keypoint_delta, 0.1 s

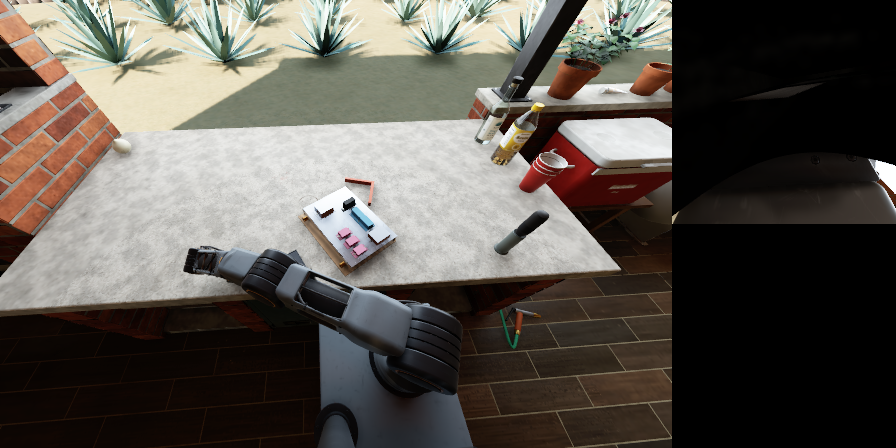R -239 691 316, 88 46 8, -9 1 100, 6. Base. Head -4 54. Camera 716, 0 81 59, 100 0 0

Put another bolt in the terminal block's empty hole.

R500500500500500506501500494 B500500500 E499500
